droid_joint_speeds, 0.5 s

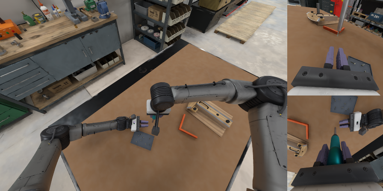R joints 90 29 -92 123 89 -88 94, 389 -60 295, 1 0 -100, -1 100 0, 34. L joints 48 34 -98 94 3 25 -139, 390 -19 69, 0 -99 -13, -100 0 0, 12. Torso joints 379. Base. Head 0 60. Camera 227 0 751, 50 0 -87, 0 -100 0

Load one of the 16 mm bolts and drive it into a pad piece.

[0.01, 0.00, 0.01, 0.00, 0.02, -0.01, 0.01, 1.00, 0.00, 0.02, 0.00, 0.00, -0.01, 0.02, 0.00, 0.87, 0.000, 0.000, 0.000, 0.000, 0.00, 0.00]
